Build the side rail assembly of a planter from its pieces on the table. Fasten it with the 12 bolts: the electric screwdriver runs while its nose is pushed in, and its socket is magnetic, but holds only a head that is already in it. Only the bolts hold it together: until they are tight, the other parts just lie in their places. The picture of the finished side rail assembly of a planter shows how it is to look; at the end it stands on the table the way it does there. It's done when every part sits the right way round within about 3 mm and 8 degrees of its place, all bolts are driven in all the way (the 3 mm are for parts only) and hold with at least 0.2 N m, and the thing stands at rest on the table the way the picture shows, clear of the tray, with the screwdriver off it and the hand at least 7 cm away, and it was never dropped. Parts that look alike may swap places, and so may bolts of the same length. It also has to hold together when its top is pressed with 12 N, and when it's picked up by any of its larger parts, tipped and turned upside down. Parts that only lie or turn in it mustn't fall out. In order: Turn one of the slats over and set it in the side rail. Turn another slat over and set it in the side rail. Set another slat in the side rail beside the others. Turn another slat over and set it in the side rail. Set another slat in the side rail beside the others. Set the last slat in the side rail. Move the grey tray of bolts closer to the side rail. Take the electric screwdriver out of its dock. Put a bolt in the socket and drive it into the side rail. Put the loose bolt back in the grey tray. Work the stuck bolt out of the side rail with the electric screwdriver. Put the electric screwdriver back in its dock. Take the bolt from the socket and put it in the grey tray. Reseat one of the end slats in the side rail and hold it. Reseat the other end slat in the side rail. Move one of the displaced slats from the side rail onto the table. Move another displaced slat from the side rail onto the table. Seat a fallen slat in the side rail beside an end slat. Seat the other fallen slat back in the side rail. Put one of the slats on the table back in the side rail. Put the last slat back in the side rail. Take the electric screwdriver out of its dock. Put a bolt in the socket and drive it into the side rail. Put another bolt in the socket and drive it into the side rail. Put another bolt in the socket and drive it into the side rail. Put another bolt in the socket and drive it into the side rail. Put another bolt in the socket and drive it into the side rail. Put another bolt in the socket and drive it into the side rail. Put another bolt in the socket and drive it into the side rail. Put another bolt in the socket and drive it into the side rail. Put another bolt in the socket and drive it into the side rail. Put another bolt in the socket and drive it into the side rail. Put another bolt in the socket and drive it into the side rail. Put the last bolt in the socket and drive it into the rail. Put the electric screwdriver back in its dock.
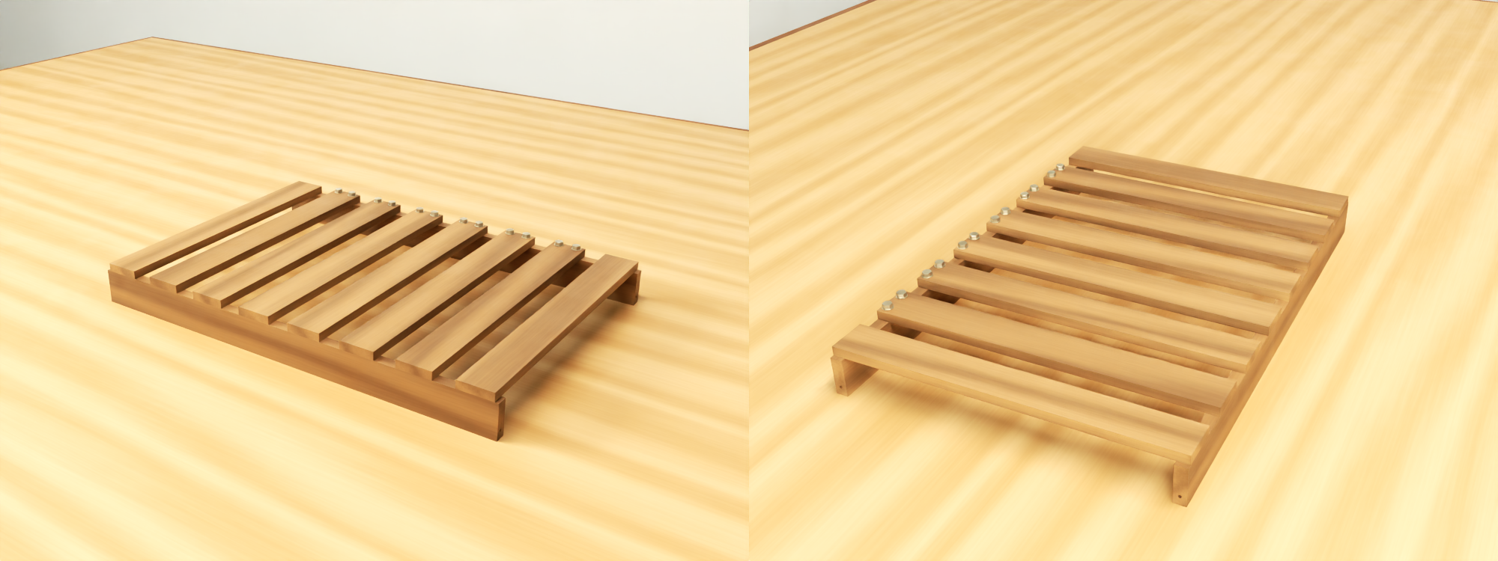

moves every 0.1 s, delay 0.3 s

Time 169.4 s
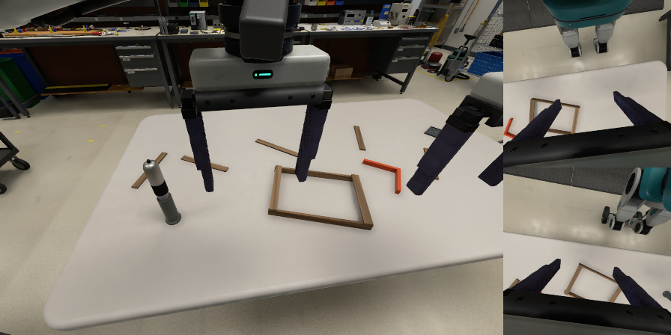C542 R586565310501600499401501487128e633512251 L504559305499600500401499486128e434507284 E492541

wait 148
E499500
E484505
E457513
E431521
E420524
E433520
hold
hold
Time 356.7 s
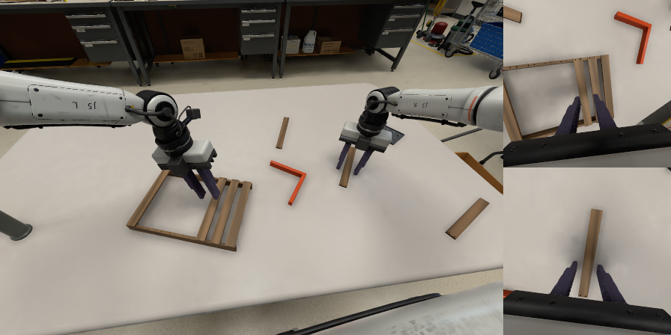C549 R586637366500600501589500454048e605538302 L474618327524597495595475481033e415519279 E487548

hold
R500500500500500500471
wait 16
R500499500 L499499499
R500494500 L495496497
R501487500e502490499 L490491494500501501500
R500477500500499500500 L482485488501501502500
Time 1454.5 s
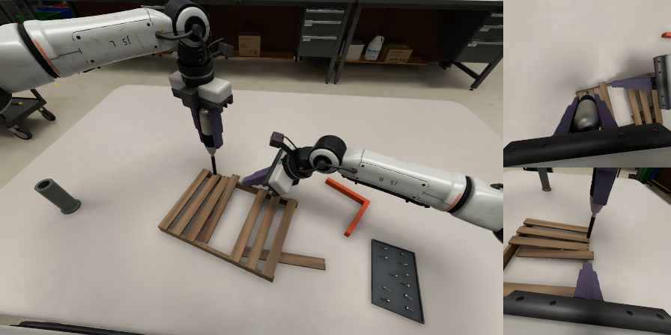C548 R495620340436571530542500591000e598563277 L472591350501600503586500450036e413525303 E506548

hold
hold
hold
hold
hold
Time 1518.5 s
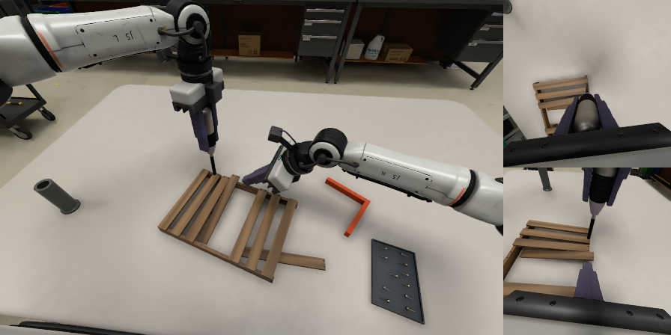C548 R495617339438573528542501591000e597561278 L471591350499600498540502592036e415523303 E506548

R462499508503499507500
R463501507503499507500
R468503506503500506500
R477506505502500504500
R485509504501500502500
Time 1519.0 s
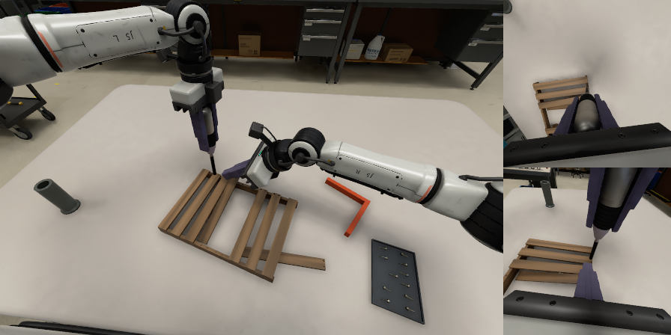C548 R481614342431566529541502591000e589564282 L471591350500600498539502592036e415523303 E506548

R492511503501500501500
R497510502
R499509501
R500510501
R501513500e499501500
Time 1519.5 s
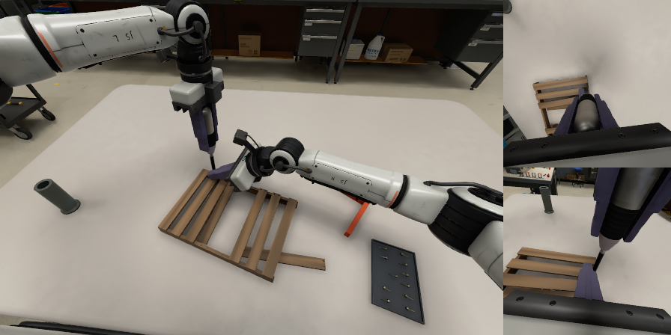C548 R469618344427561531540501592000e580569283 L471591350500600498539502592036e415523303 E506548

R502517499
R503520499
R504522498
R504524498
R504525498
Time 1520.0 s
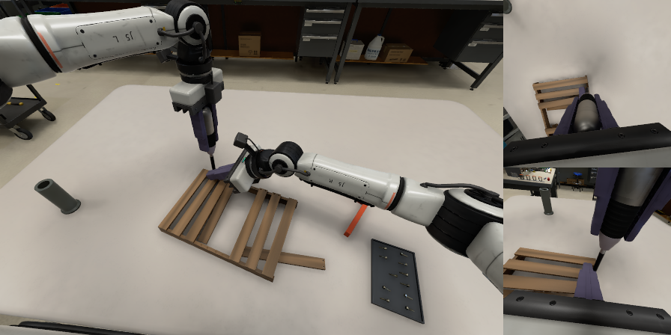C548 R468619346425558532540500592000e580569283 L471591350500600498539502592036e414523303 E506548

R505525498
hold
hold
hold
hold
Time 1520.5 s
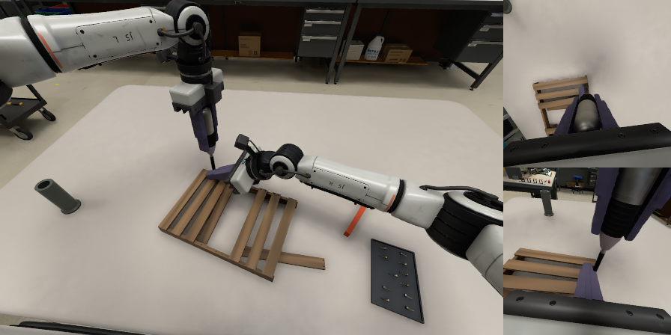C548 R468619346424556533540500592000e580570283 L471591350500600498539502592036e414523303 E506548

hold
hold
hold
hold
hold
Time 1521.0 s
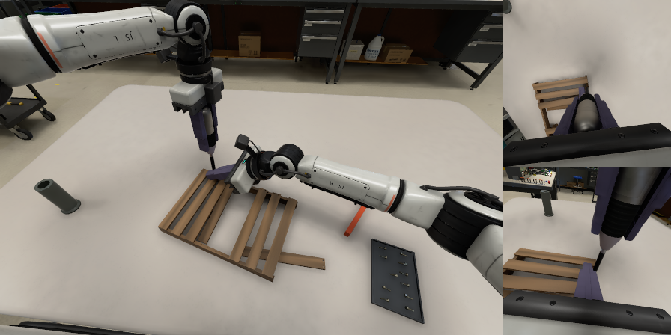C548 R468619346424556533540500592000e580571283 L471591350500600498539502592036e414523303 E506548

hold
hold
hold
hold
hold
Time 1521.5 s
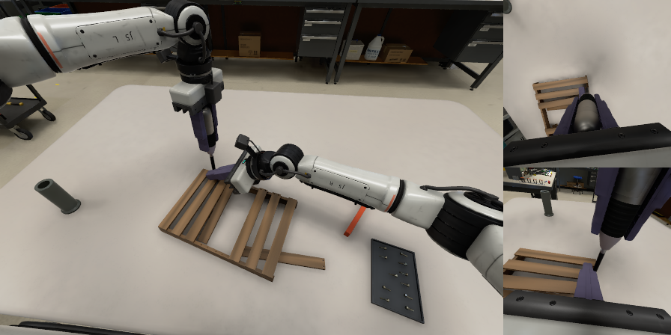C548 R468619346424556533540500592000e580571283 L471591350500600498540502592036e414523303 E506548

hold
hold
hold
hold
hold
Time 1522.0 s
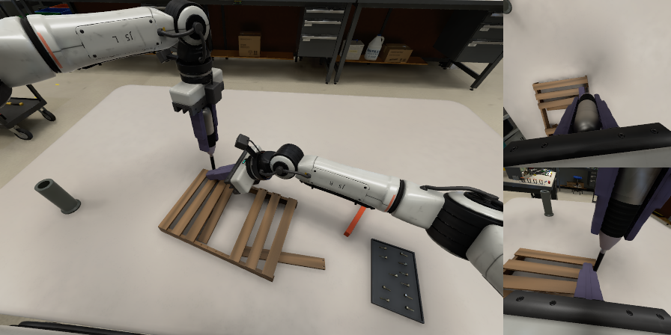C548 R468619346424556533540500592000e580571283 L471591350500600499540501592036e414523303 E506548

hold
hold
hold
hold
hold
